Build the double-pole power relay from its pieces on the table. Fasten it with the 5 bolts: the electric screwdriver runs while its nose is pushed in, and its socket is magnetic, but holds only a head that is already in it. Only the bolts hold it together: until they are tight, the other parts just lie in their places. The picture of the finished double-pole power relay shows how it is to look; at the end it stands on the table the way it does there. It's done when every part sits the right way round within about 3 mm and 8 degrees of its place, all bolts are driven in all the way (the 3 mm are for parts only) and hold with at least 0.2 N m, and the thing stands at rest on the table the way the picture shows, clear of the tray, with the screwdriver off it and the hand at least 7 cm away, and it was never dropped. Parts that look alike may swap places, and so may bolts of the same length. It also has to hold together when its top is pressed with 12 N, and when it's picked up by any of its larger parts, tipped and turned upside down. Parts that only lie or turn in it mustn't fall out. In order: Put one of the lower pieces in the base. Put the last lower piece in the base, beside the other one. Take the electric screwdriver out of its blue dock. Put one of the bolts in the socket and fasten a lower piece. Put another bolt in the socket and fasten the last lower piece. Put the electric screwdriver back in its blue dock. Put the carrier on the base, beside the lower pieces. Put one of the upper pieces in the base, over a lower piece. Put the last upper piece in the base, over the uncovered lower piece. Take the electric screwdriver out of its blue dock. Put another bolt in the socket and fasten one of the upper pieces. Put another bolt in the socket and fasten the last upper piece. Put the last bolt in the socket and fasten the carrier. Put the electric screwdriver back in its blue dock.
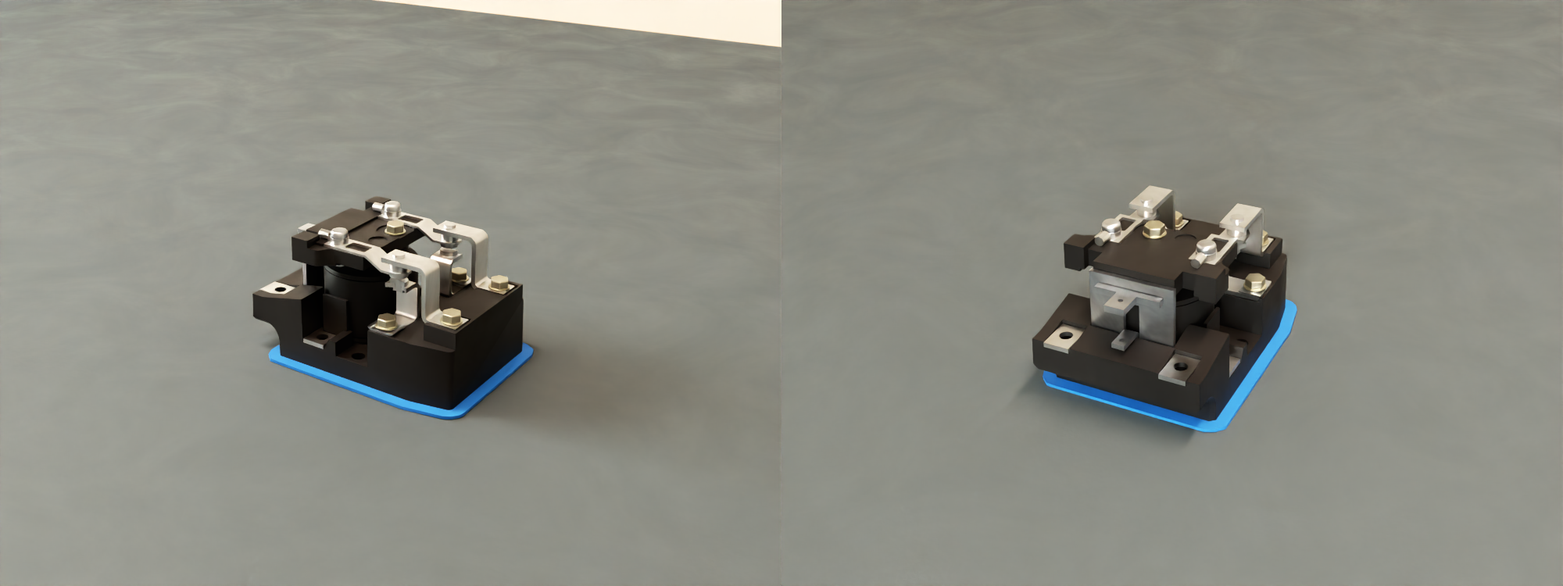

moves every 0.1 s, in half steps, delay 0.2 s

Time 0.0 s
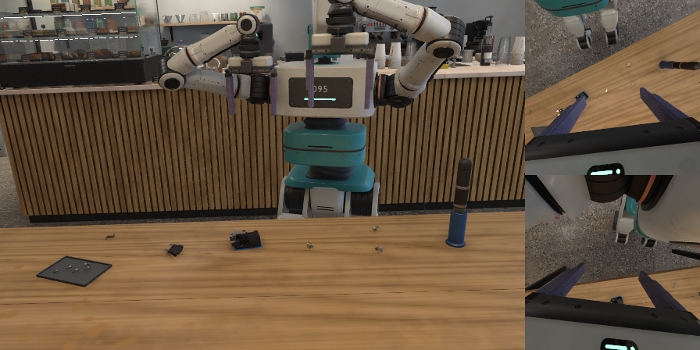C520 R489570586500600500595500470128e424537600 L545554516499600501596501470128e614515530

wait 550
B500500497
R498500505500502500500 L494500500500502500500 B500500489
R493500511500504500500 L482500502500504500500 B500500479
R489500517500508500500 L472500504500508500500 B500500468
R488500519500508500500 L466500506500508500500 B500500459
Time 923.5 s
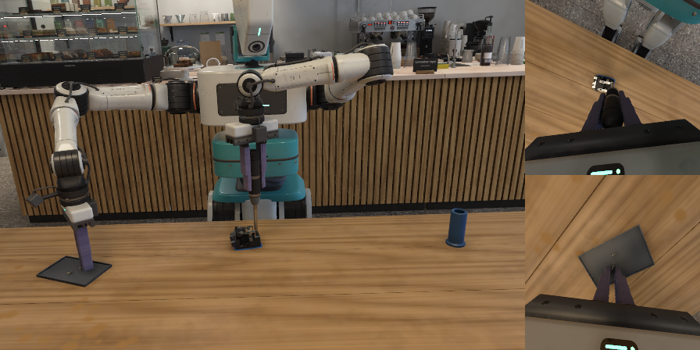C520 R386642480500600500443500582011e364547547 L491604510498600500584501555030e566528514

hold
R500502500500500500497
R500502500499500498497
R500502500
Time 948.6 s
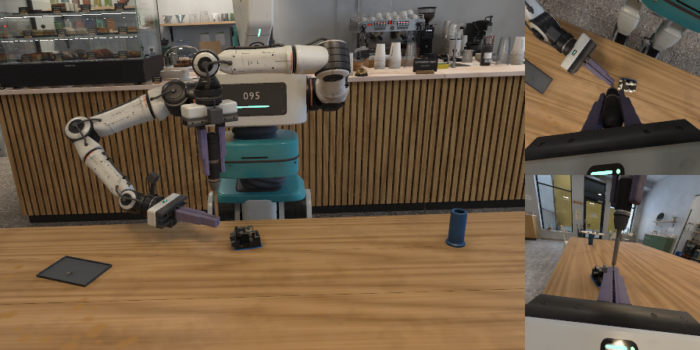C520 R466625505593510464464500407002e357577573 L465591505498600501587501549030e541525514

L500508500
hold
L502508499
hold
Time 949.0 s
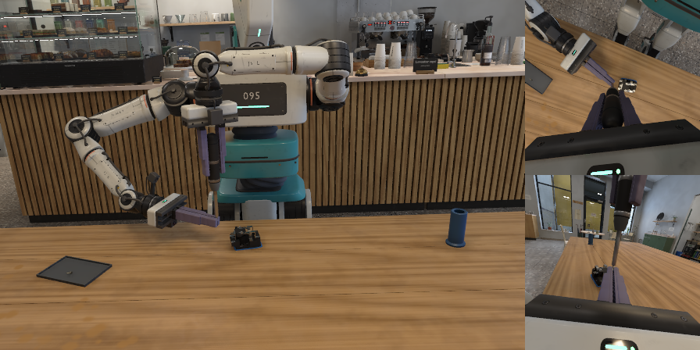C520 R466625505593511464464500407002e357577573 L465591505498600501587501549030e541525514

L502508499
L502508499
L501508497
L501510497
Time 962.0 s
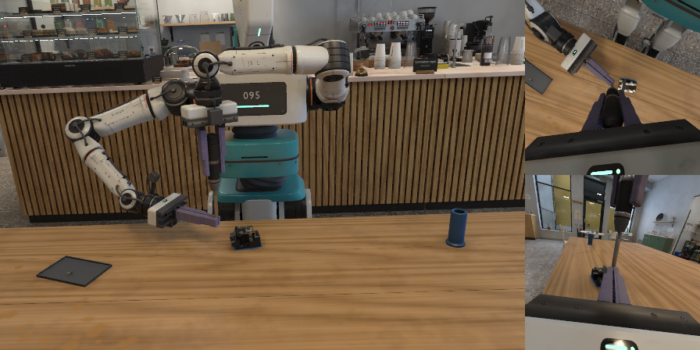C520 R466624505593510463463499407002e357577573 L465591504498600502587501549030e541525514

hold
R494502502 L500494500
R486502507 L503486501
R470506506501500504500 L505474502
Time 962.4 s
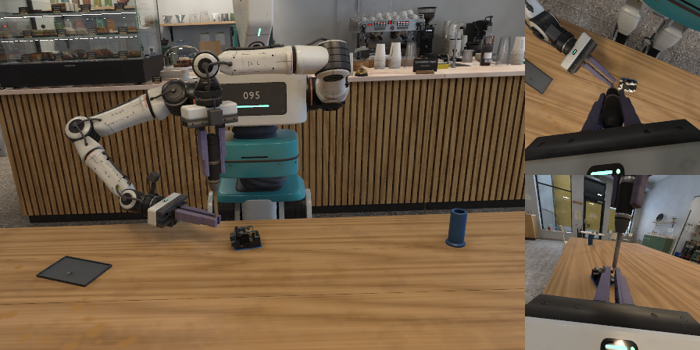C520 R466624505593510464463499407010e357577573 L465591504498600501587501549030e541525514

R456508496504498511500 L515466499
R442510486505498521500 L533466497
R430512476508498533500 L558474496e554482502
R420514467510498541500 L573490497
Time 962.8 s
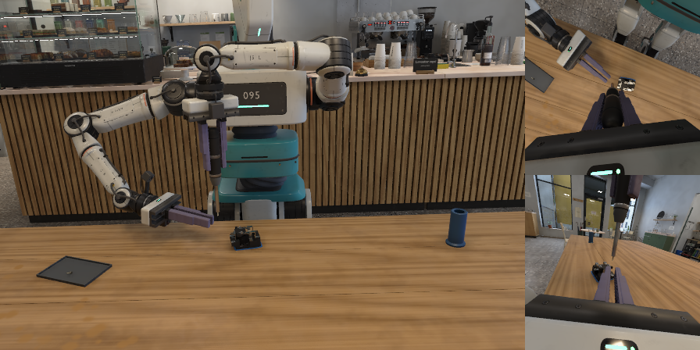C520 R460625506592514464464499407009e356573575 L467587504498600501587502549030e542523515

R410516462512498545500 L577516496
R406518463512498547500 L571538496
R404516464512498547500 L557546499
R404514462514498546500 L540546501
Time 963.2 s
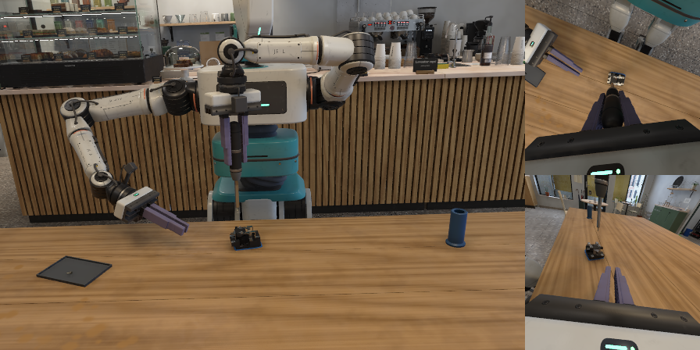C520 R443628499585542468467495406009e354562578 L482585503497600500587502549030e557522515

R401514461515496548500 L527542497
R401512461515496548500 L514536497e510512499
R402508463514496546500 L506528498
R402504463514494546500 L502516499
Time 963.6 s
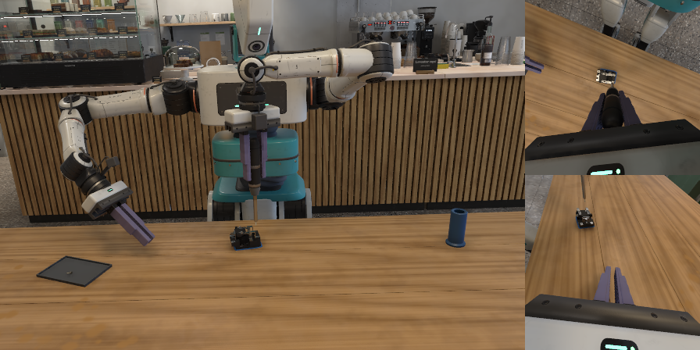C520 R421631491565572475471494405009e354560575 L492596503498600500587502549030e567527514

R402506463515494548500 L500506500
R404508464514494546500
R408506469515494543500
R419506474514494540500
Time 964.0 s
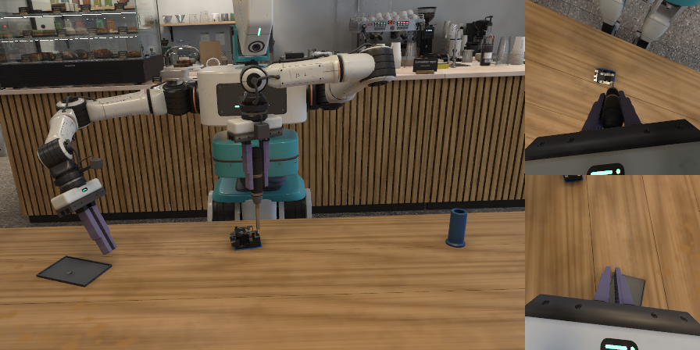C520 R398633482536592486476495403009e356560564 L492601503498600501587501549030e567529514

R434506476511494532500
R451504481509496525500
R469502490506496517500
R485500495504498511500
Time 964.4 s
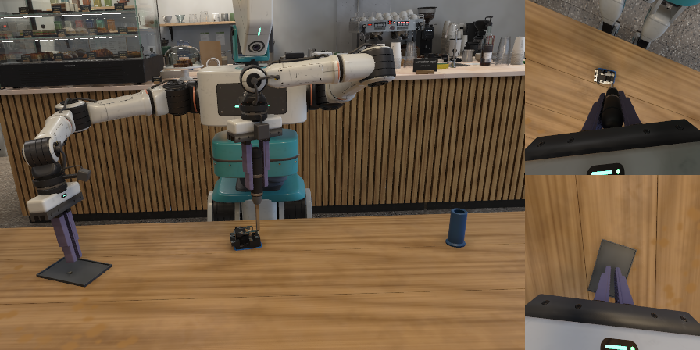C520 R380634476509600497480499402009e362560552 L492601503498600501587501549030e567529514

R495500498
hold
hold
hold
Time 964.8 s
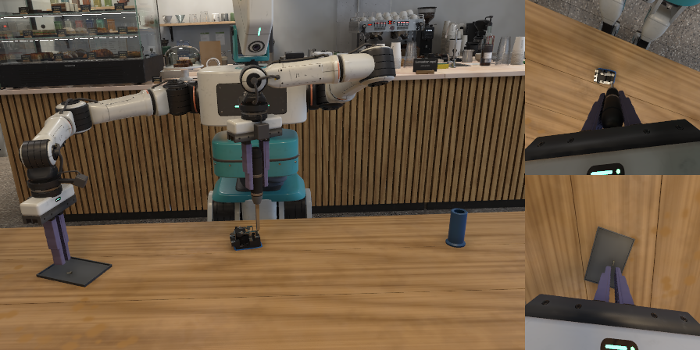C520 R375634474500600501482501402009e364560548 L492601503498600501587501549030e567529514

hold
hold
hold
hold
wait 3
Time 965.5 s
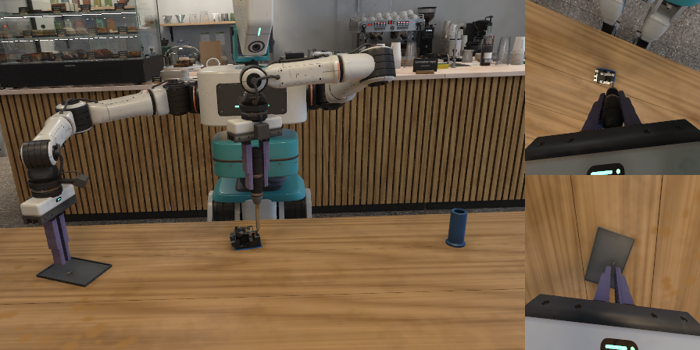C520 R375634474500600500482500402009e364560548 L492601503498600501587501549030e567529514

hold
hold
hold
hold
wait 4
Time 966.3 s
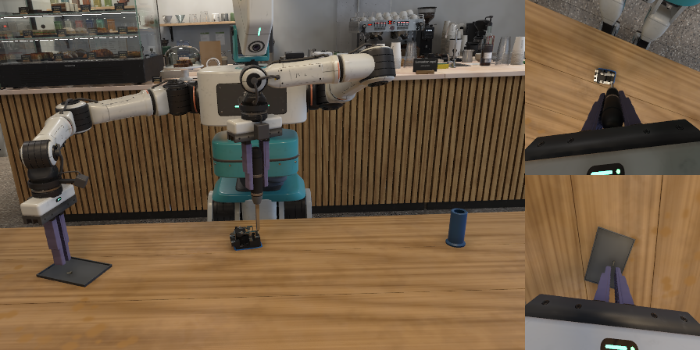C520 R375634474500600501482500402009e364560548 L492601503498600501587501549030e567529514

hold
hold
hold
hold
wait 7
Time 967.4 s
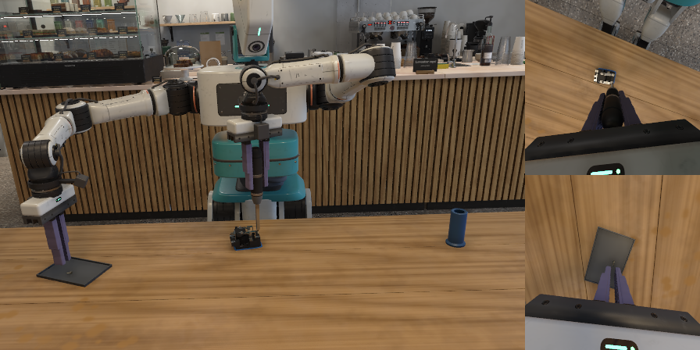C520 R375634474500600501482500402009e364560548 L492601503498600501587501549030e567529514

hold
hold
hold
hold
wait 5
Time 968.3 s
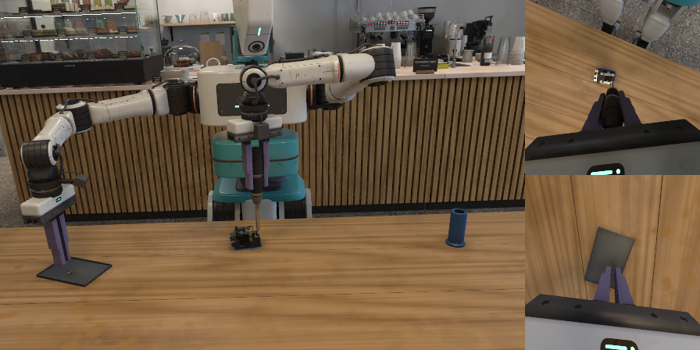C520 R375634474500600501482500402009e364560548 L492601503498600501587501549030e567529514

hold
hold
hold
hold
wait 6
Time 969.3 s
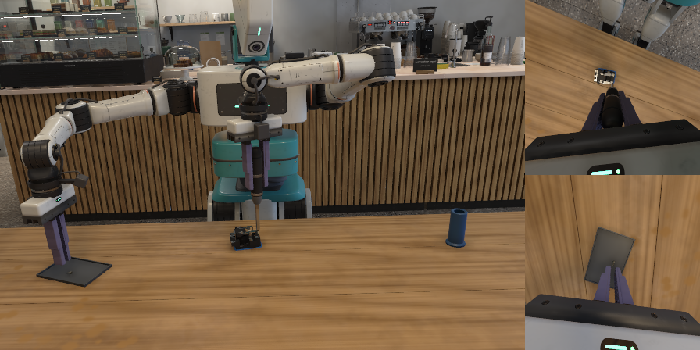C520 R375634474500600500482500402009e364560548 L492601503498600501587501549030e567529514

hold
hold
hold
hold
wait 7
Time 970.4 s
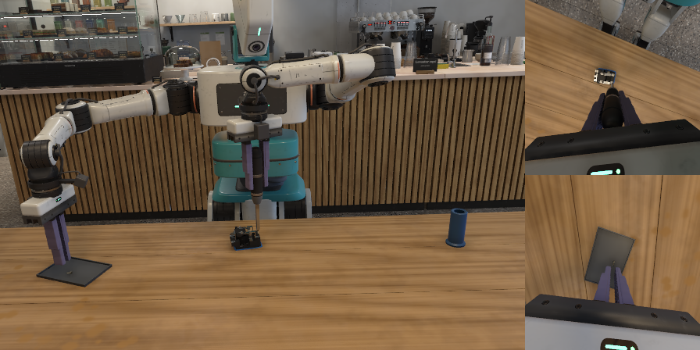C520 R375634474500600500482500402009e364560548 L492601503498600501587501549030e567529514

hold
hold
hold
hold
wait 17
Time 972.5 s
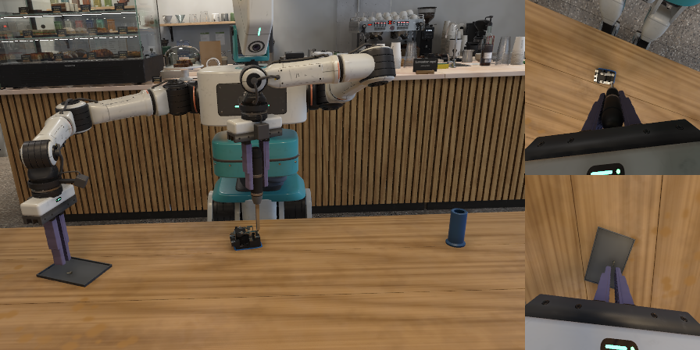C520 R375634474500600501482500402009e364560548 L492601503498600501587501549030e567529514

hold
hold
hold
hold
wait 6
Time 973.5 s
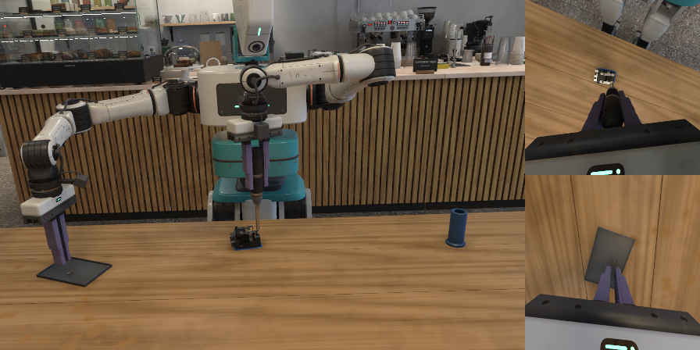C520 R375634474500600501482500402009e364560548 L492601503498600501587501549030e567529514

hold
hold
hold
hold
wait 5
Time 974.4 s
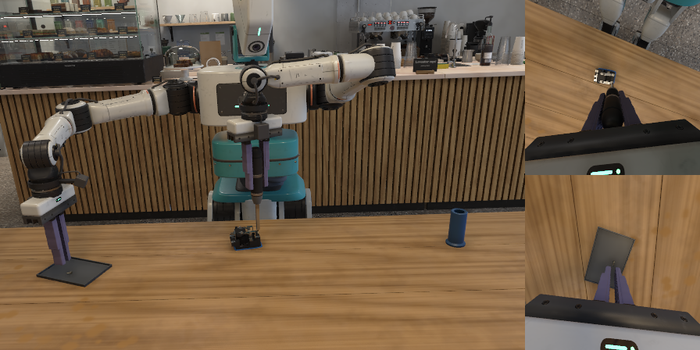C520 R375634474500600501482500402009e364560548 L492601503498600501587501549030e567529514

hold
hold
hold
hold
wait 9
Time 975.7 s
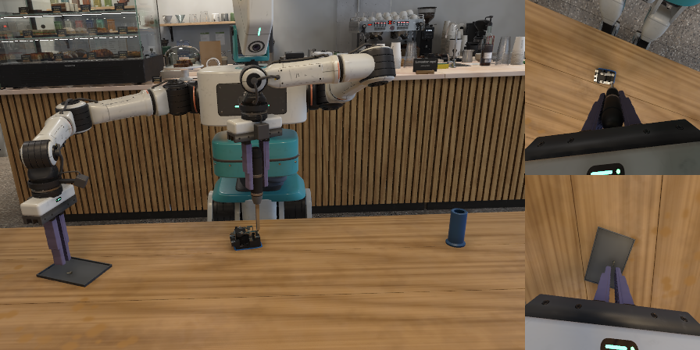C520 R375634474500600501482500402009e364560548 L492601503498600501587501549030e567529514

hold
hold
hold
hold
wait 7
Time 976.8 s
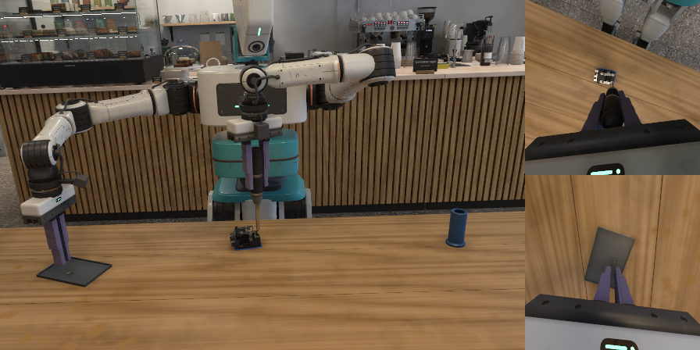C520 R375634474500600501482500402009e364560548 L492601503498600501587501549030e567529514

hold
hold
hold
hold
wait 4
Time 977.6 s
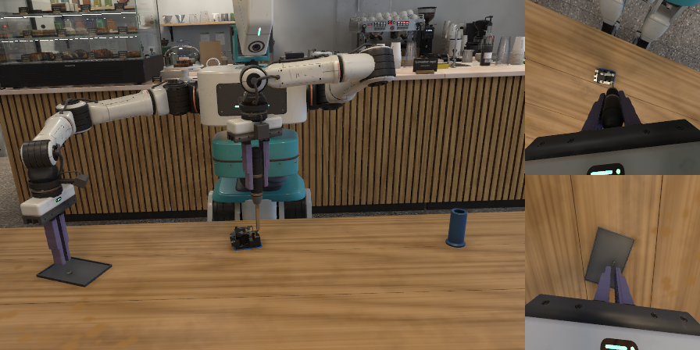C520 R375634474500600501482500402009e364560548 L492601503498600501587501549030e567529514

hold
hold
hold
hold
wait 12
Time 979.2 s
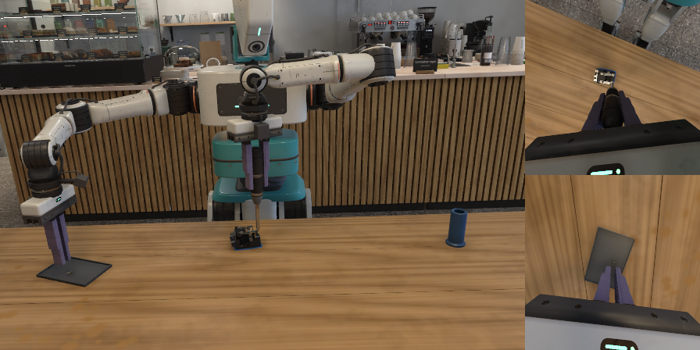C520 R375634474500600501482500402009e364560548 L492601503498600501587501549030e567529514

hold
hold
hold
hold
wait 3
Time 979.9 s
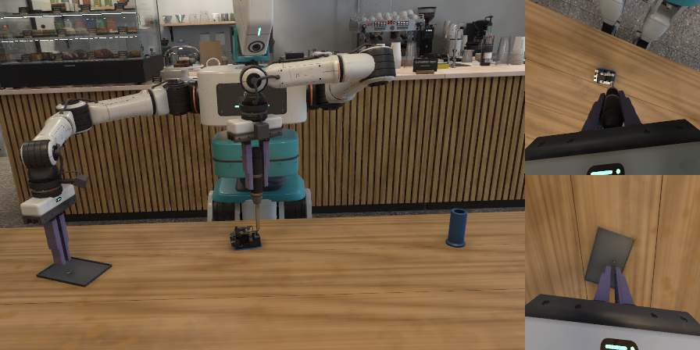C520 R375634474500600501482500402009e364560548 L492601503498600501587501549030e567529514

hold
hold
hold
hold
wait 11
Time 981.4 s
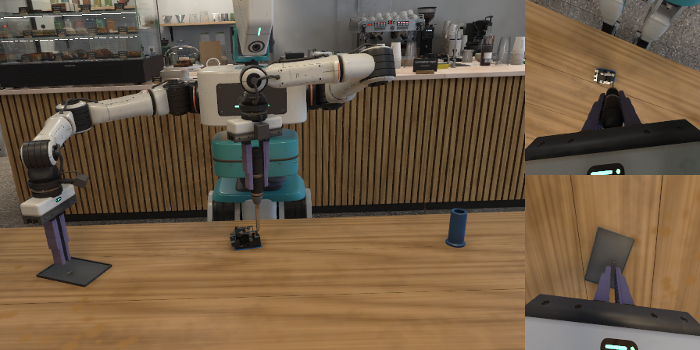C520 R375634474500600501482500402009e364560548 L492601503498600501587501549030e567529514

hold
hold
hold
hold
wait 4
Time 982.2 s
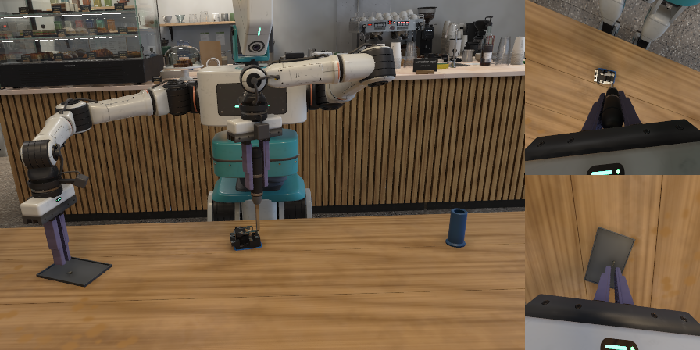C520 R375634474500600501482500402009e364560548 L492601503498600501587501549030e567529514

hold
hold
hold
hold
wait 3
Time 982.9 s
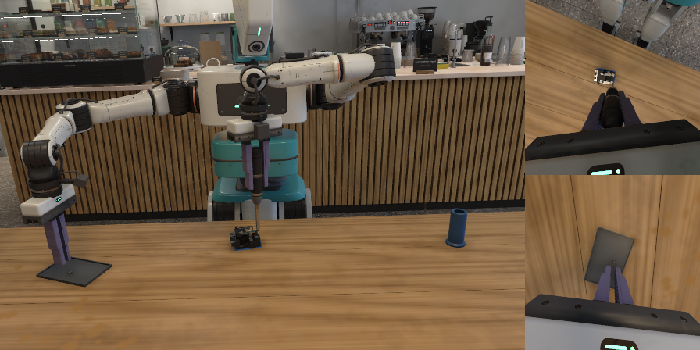C520 R375634474500600501482500402009e364560548 L492601503498600501587501549030e567529514

hold
hold
hold
hold
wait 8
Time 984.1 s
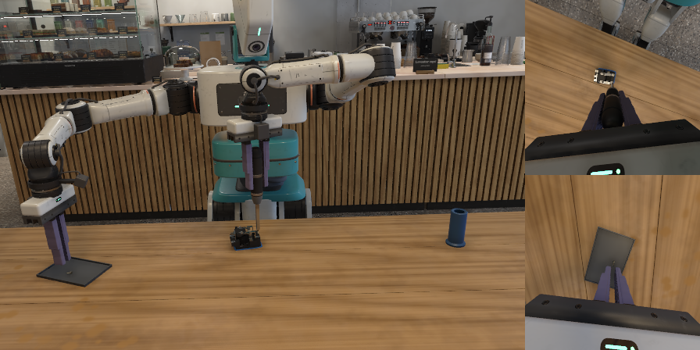C520 R375634474500600501482500402009e364560548 L492601503498600501587501549030e567529514

hold
hold
hold
hold
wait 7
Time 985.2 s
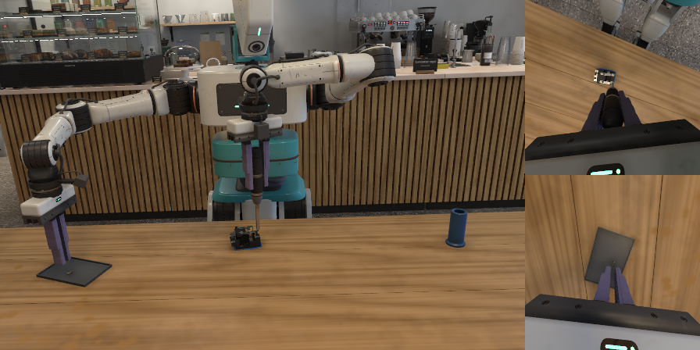C520 R375634474500600501482500402009e364560548 L492601503498600501587501549030e567529514

hold
hold
hold
hold
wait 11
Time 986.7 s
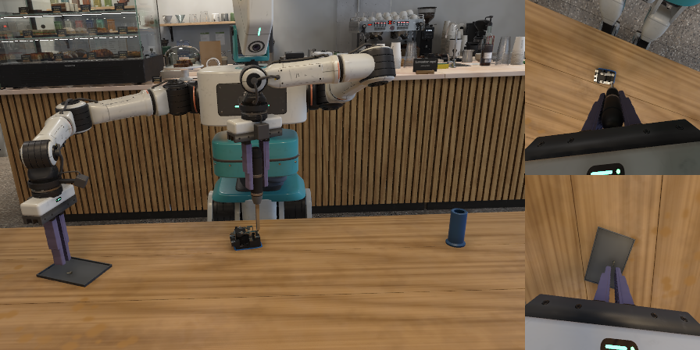C520 R375634474500600501482500402009e364560548 L492601503498600501587501549030e567529514

hold
hold
hold
hold
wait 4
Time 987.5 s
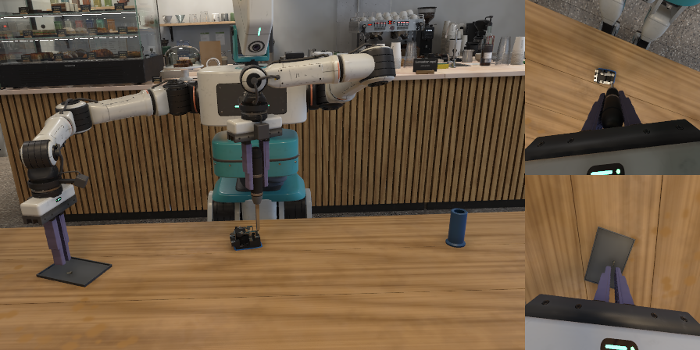C520 R375634474500600501482500402009e364560548 L492601503498600501587501549030e567529514

hold
hold
hold
hold
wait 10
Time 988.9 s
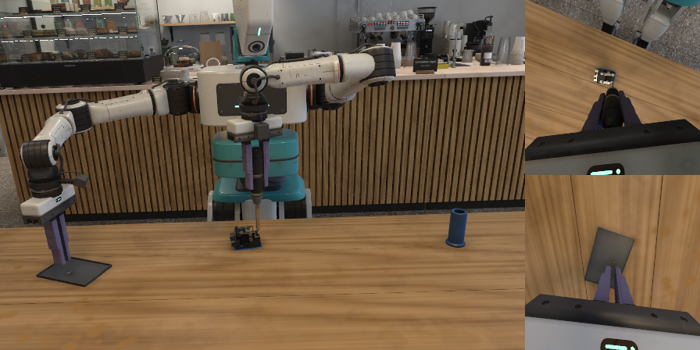C520 R375634474500600500482500402009e364560548 L492601503498600501587501549030e567529514

hold
hold
hold
hold
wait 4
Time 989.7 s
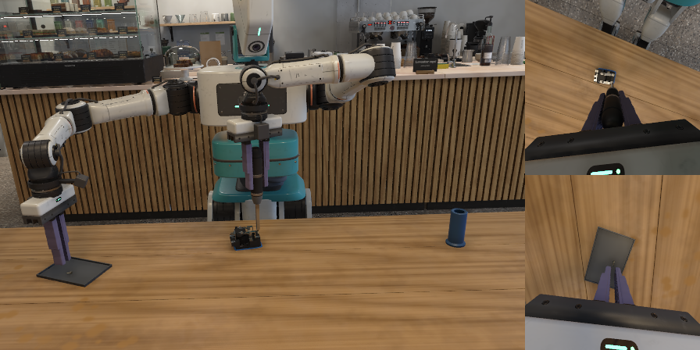C520 R375634474500600501482500402009e364560548 L492601503498600501587501549030e567529514

hold
hold
hold
hold
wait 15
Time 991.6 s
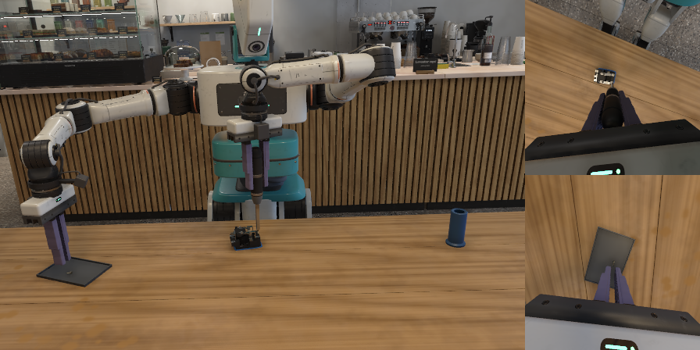C520 R375634474500600501482500402009e364560548 L492601503498600501587501549030e567529514

hold
hold
hold
hold
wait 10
